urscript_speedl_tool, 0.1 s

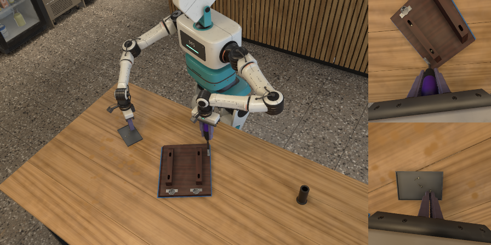R -452 1462 1329, -1 100 0, -39 0 92, 4. L -21 1344 1133, 0 100 1, -85 0 52, 31. Base. Camera 1479, -8 74 67, 99 10 0

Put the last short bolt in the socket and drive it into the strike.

speedl(in_tool([0.015, -0.001, 0.004, 0.00, 0.00, 0.00]), a=5) # right
rq_move(241) # right
speedl(in_tool([0.000, 0.000, 0.000, 0.00, 0.00, 0.00]), a=5) # left
rq_move(208) # left
set_base([0.000, 0.000, 0.00])
